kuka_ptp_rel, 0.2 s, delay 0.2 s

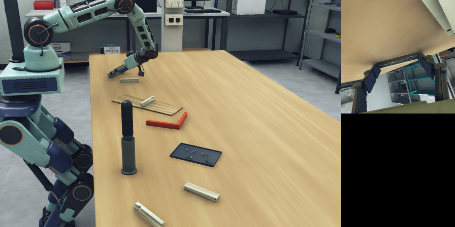R joints -9 67 26 85 30 60 45, 355 401 779, -61 56 -56, -68 -74 0, 100. Torso joints 305. Base. Camera 236 -1452 1330, 21 89 -40, 98 -22 2

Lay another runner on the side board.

PTP_REL {A1 0.07, A2 -0.41, A3 0.07, A4 0.24, A5 0.06, A6 0.10, A7 0.13}
GRIP(91.7)
